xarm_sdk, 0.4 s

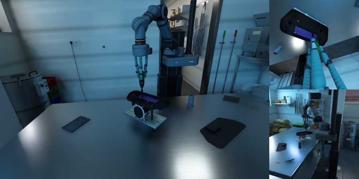R 477 -367 277, -4 1 -100, 37 -93 -2, 35. Base. Camera 1288 -438 512, -93 2 -37, 5 100 -5
arm.set_servo_cartesian([477.3, -366.9, 276.8, -178.6, 2.1, 21.9])
arm.set_gripper_position(235)
base.move(0.0, 0.0, 0.0)

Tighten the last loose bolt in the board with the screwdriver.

arm.set_servo_cartesian([474.5, -365.7, 276.8, -178.6, 2.0, 21.9])
arm.set_gripper_position(0)
base.move(0.0, -0.1, 0.0)
